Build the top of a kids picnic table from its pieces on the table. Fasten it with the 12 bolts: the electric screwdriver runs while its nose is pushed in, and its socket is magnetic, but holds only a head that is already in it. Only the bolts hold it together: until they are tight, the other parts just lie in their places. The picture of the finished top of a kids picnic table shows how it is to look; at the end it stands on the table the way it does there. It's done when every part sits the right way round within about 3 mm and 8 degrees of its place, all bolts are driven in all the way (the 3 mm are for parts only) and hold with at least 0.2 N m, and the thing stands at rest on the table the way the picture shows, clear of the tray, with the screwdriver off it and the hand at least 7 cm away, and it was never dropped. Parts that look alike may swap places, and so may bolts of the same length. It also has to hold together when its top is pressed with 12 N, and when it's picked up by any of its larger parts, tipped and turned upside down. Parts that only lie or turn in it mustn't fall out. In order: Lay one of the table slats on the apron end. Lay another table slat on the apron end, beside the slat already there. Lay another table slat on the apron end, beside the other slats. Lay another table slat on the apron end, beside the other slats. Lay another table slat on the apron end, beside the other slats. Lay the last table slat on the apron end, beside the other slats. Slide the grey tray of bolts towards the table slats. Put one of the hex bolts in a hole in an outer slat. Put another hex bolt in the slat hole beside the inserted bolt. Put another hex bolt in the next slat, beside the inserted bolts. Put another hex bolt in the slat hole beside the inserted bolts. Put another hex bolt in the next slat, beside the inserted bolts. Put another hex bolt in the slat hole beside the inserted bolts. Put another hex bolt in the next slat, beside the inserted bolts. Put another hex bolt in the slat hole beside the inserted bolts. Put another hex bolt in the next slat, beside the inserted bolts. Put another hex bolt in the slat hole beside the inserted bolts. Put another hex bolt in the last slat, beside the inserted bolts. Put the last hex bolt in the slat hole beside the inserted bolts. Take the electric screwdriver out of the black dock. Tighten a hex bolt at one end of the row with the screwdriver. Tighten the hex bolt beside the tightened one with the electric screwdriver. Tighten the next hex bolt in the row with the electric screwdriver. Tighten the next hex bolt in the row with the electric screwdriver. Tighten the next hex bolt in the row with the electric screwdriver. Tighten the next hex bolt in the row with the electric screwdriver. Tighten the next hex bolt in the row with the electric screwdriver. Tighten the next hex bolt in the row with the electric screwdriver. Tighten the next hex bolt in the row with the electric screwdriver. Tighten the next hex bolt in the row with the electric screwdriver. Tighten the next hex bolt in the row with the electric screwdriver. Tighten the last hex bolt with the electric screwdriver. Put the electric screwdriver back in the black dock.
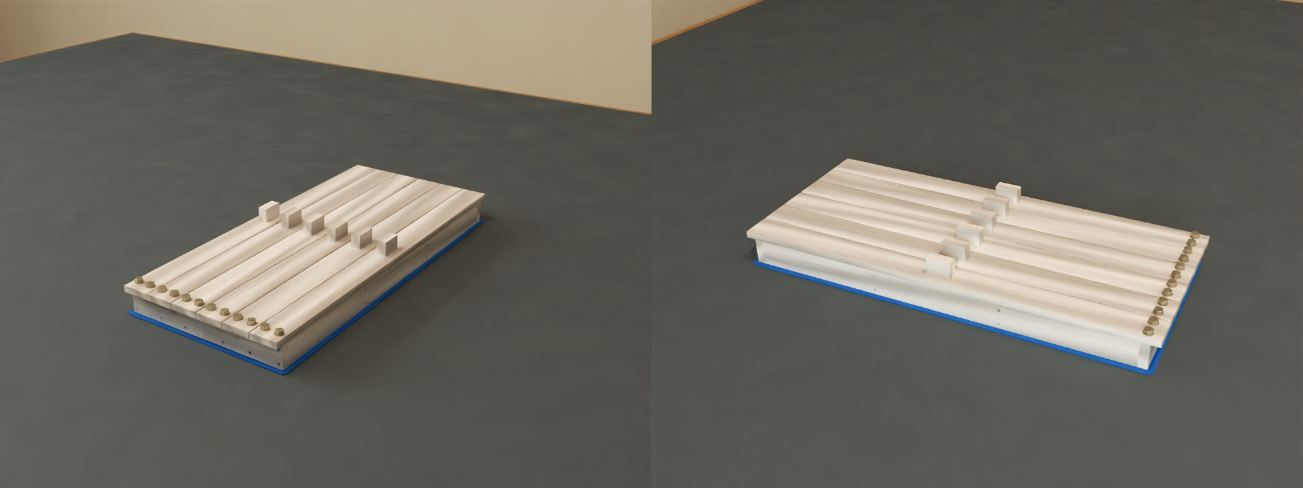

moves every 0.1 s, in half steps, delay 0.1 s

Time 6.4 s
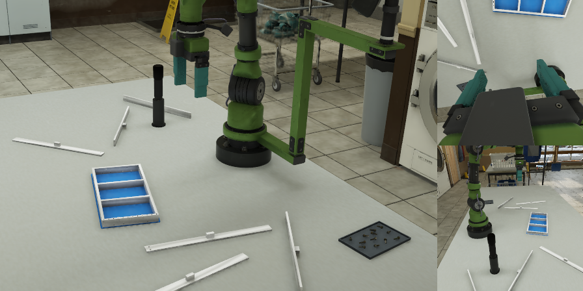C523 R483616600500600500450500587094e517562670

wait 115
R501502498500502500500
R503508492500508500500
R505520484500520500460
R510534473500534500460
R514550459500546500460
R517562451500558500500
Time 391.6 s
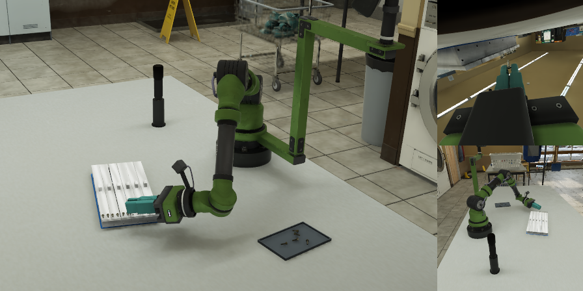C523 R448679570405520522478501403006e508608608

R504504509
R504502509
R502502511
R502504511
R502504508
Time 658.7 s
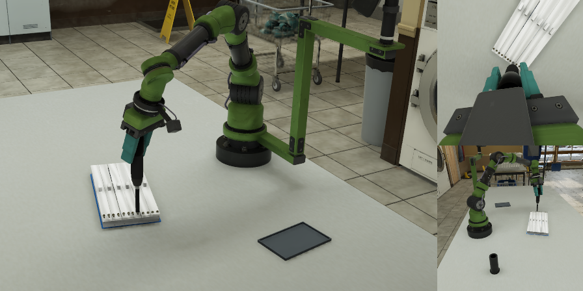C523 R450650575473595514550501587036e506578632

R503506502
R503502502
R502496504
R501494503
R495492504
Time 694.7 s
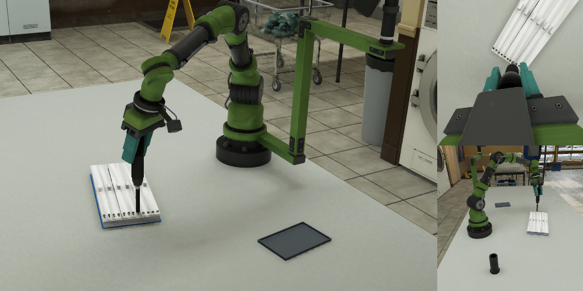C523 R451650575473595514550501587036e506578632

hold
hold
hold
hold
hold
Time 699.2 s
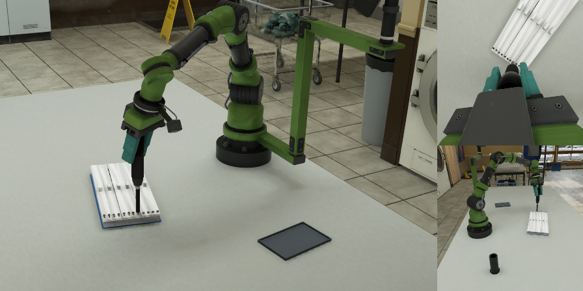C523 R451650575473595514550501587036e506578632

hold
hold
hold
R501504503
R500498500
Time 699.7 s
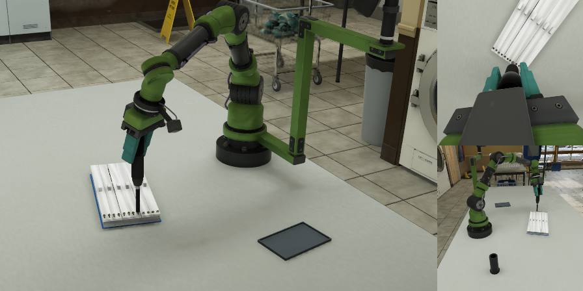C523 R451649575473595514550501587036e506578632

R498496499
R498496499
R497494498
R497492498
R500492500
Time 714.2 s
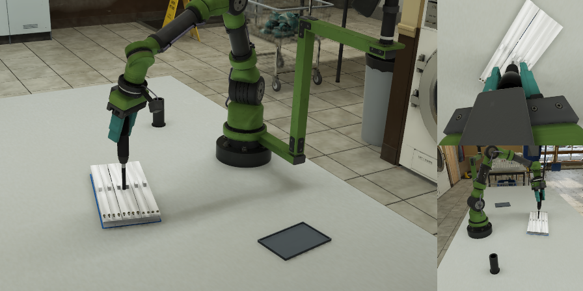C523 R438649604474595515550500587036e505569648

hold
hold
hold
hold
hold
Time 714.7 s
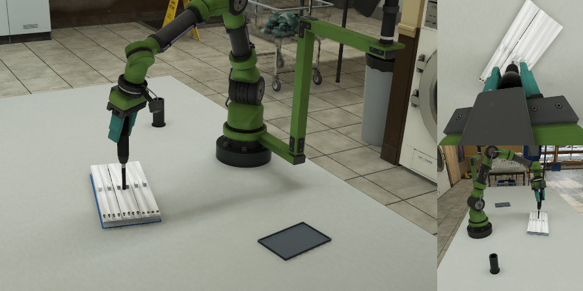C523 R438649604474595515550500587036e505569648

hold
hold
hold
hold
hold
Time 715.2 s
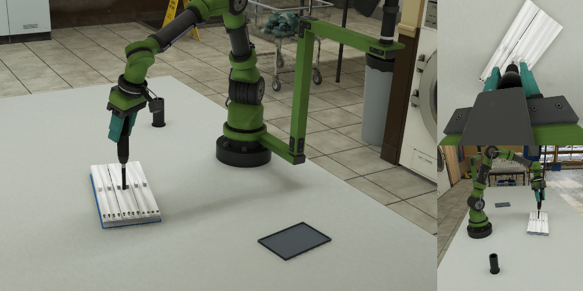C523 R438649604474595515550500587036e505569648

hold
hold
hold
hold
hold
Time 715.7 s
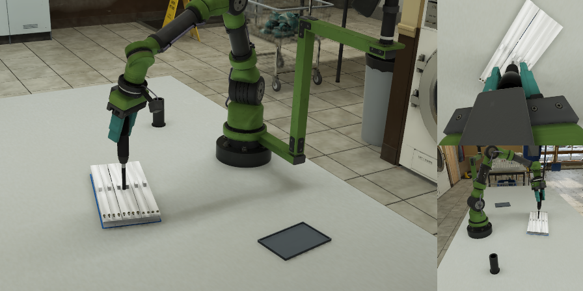C523 R438649604474595515550500587036e505569648

hold
hold
hold
hold
hold
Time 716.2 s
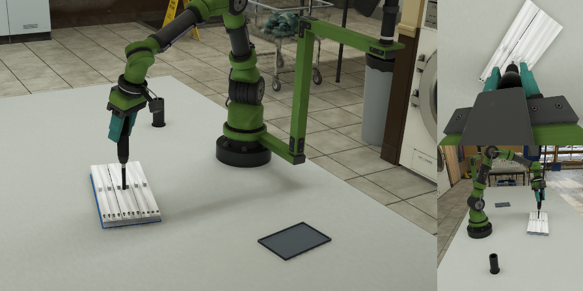C523 R438649604474595515550500587036e505569648

hold
hold
hold
hold
hold
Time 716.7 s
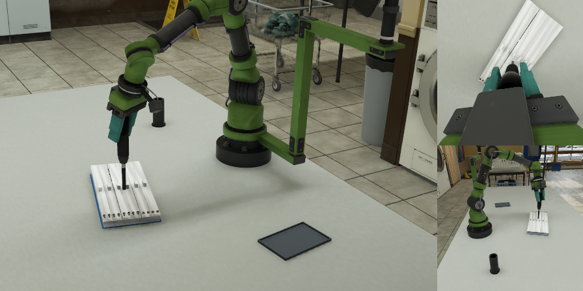C523 R438649604474595515550500587036e505569648

hold
hold
hold
hold
hold
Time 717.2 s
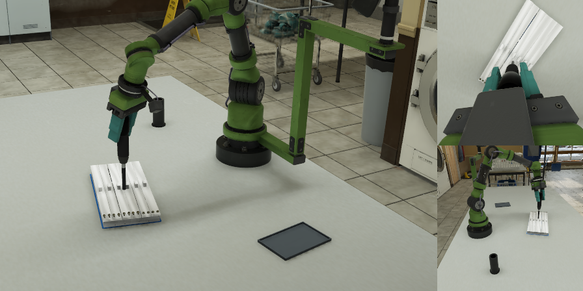C523 R438649604474595515550500587036e505569648

hold
R501500503
R500502504
R499504509
R497502512
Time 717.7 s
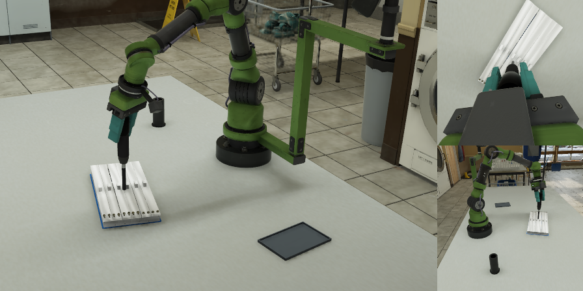C523 R438650605474595515550500587036e505569648

R496500514
R496498514
R497498512
R499498509
R501498506
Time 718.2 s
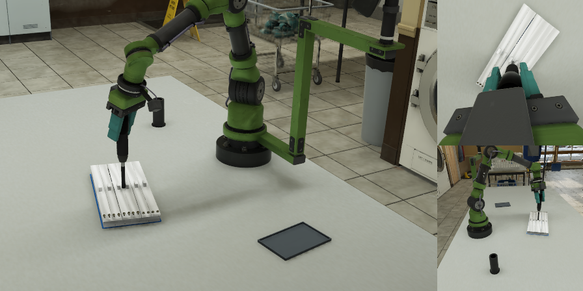C523 R437650608474595515550500587036e505568650

R502498504
R503500502
R504500500
R504498500
R504498500
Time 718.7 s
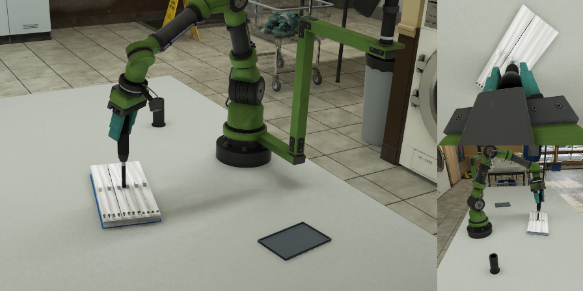C523 R438650609473595515550500587036e506568651

hold
hold
hold
hold
hold
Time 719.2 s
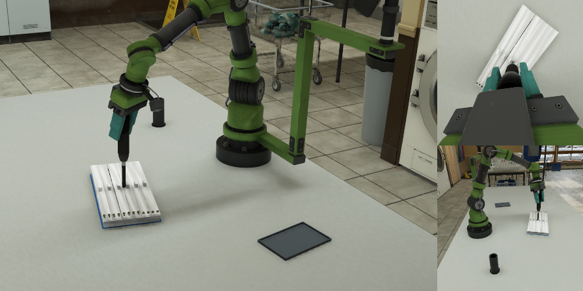C523 R438650609473595515550501587036e506568651

hold
hold
hold
hold
hold
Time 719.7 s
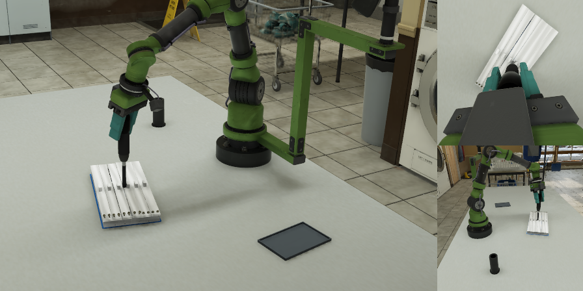C523 R438650609473595515550500587036e506568651

hold
hold
hold
hold
hold
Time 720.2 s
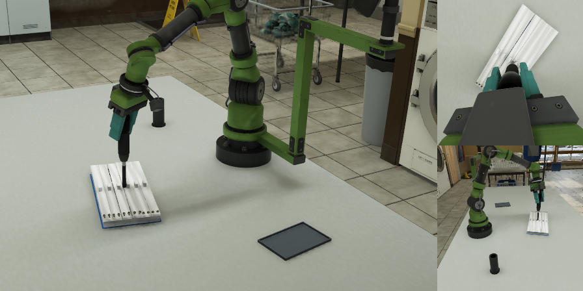C523 R438650609473595515550500587036e506568651

hold
hold
hold
hold
hold
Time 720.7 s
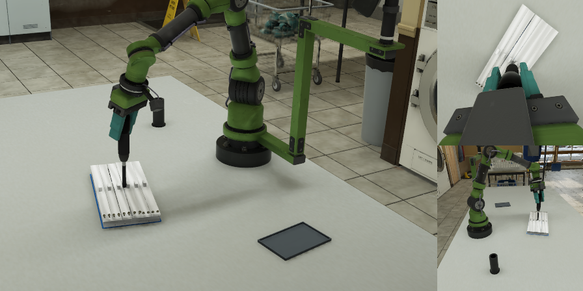C523 R438650609473595515550500587036e506568651

hold
hold
hold
hold
hold
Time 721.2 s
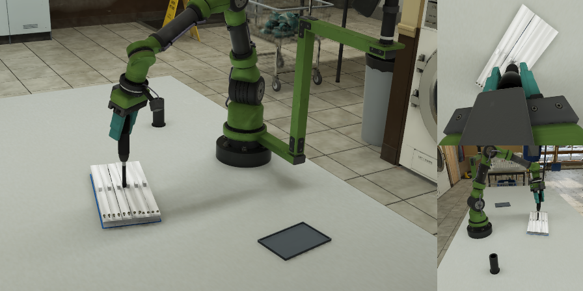C523 R438650609473595515550500587036e506568651

hold
hold
hold
hold
hold
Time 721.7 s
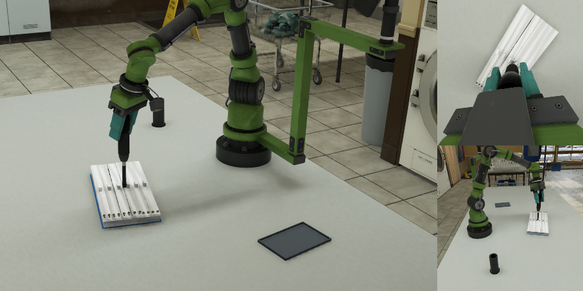C523 R438650609473595515550500587036e506568651

hold
hold
hold
hold
hold
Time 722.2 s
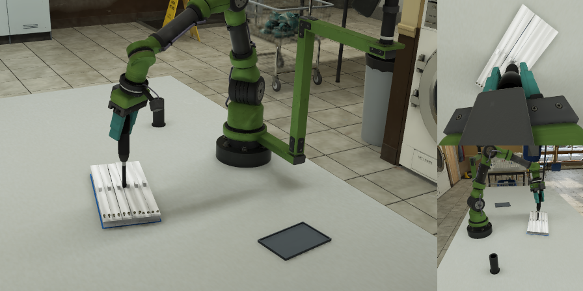C523 R438650609473595515550500587036e506568651

hold
hold
hold
hold
hold
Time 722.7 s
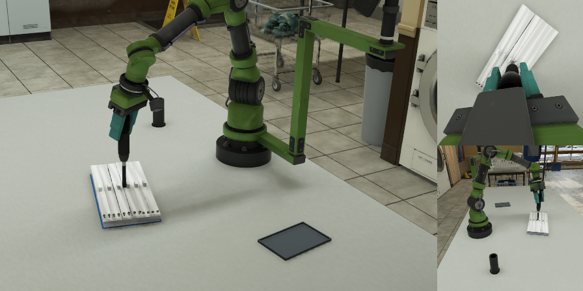C523 R438650609473595515550500587036e506568651

hold
hold
hold
hold
hold
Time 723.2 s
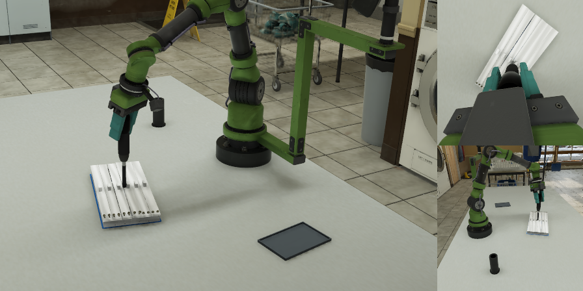C523 R438650609473595515550500587036e506568651

hold
hold
hold
hold
hold
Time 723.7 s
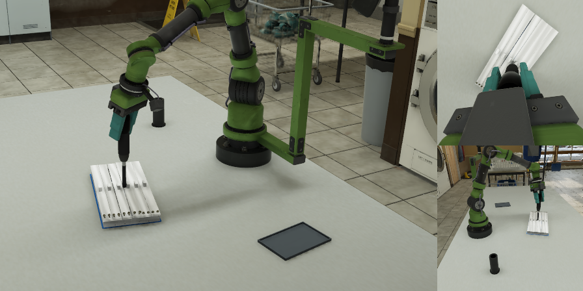C523 R438650609473595515550500587036e506568651

hold
hold
hold
hold
hold
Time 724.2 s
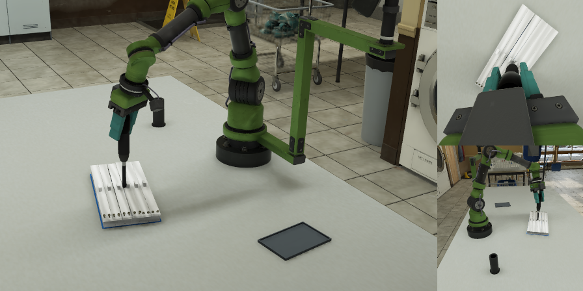C523 R438650609473595515550500587036e506568651

hold
hold
hold
hold
hold
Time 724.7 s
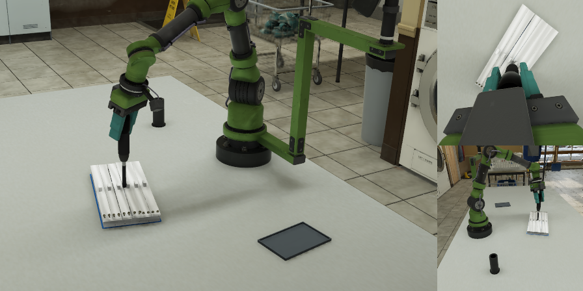C523 R438650609473595515550500587036e506568651

hold
hold
hold
hold
hold
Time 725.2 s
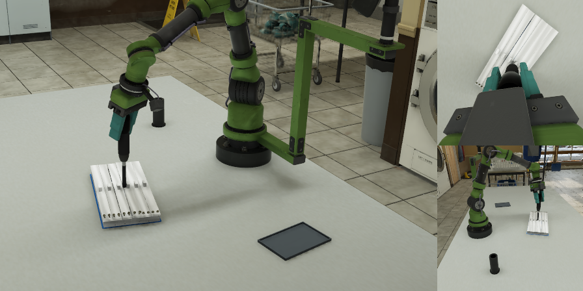C523 R438650609473595515550500587036e506568651

hold
R500498500
R498498499
R497498498
R498498496
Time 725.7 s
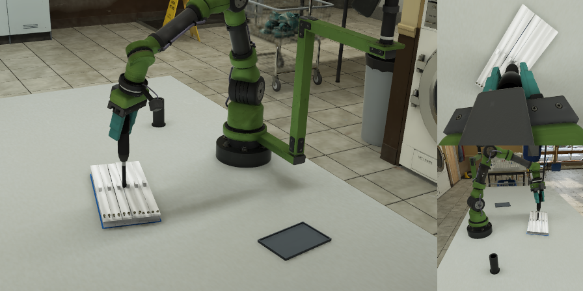C523 R438650609474595515550500587036e506568650

R500498493
R501496487
R504494483
R505492482
R511492469
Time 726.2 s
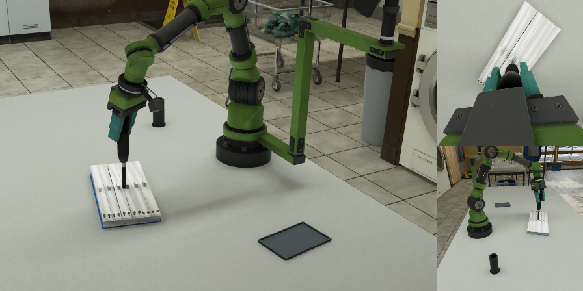C523 R438649605474595515550500587036e506569648

R515492455
R518494443
R521496433
R524496432
R525496435
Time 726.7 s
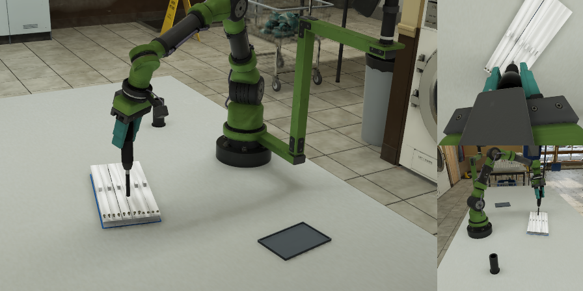C523 R443648591474595516550499587036e505572642

R523496439
R521498445
R515498462
R508498477
R503498488
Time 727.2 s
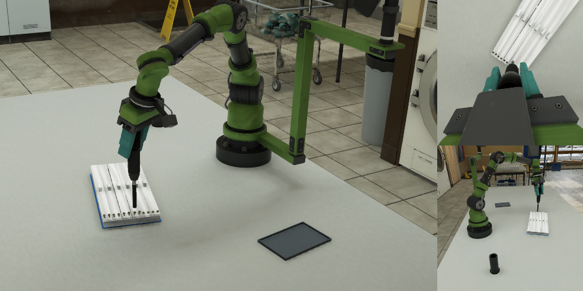C523 R449647577474595515550500587036e505578632

hold
hold
hold
hold
hold
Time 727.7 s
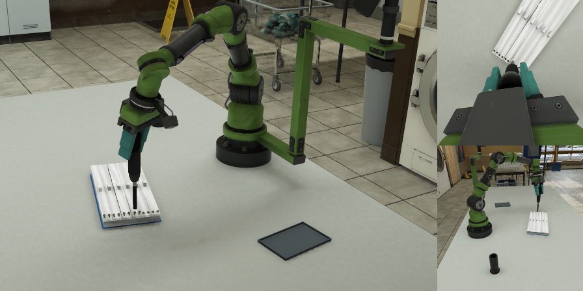C523 R449648576474595515550500587036e505579632

hold
hold
hold
hold
hold
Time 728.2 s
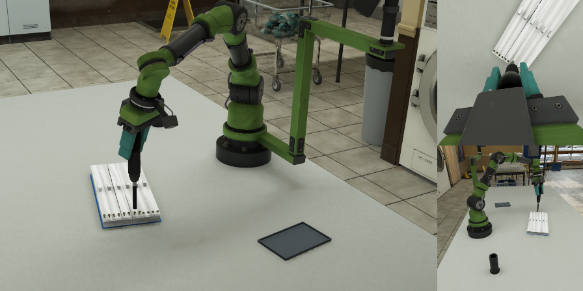C523 R449647576474595515550500587036e505578632

hold
hold
hold
hold
hold
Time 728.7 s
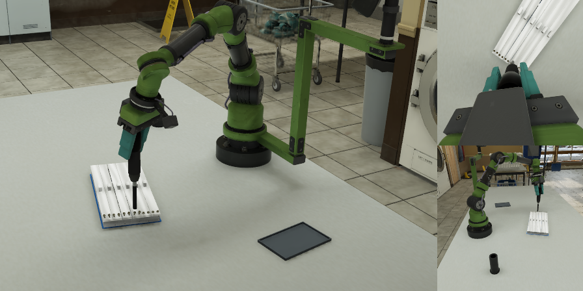C523 R449647576474595515550500587036e505578632

hold
hold
hold
hold
hold
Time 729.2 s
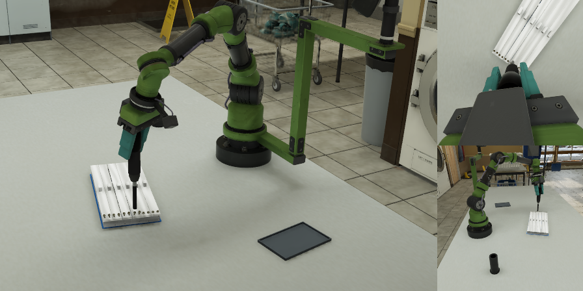C523 R449647576474595515550500587036e505578632

hold
hold
hold
hold
hold
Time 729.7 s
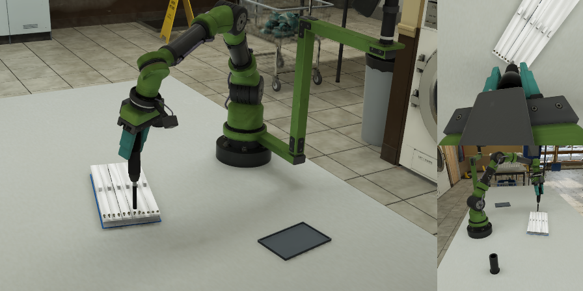C523 R449647576474595515550500587036e505578632

hold
hold
hold
hold
hold
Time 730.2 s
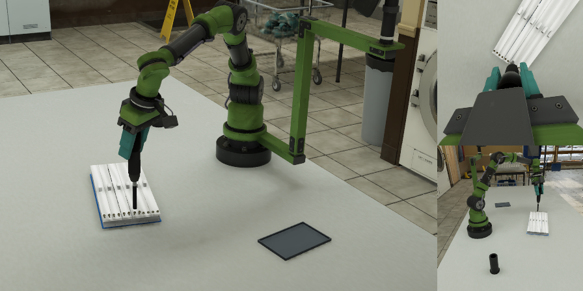C523 R449647576474595515550500587036e505578632

hold
hold
hold
hold
hold
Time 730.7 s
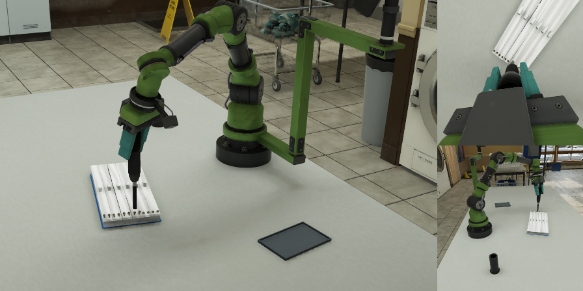C523 R449647576474595515550500587036e505578632

hold
hold
hold
hold
hold
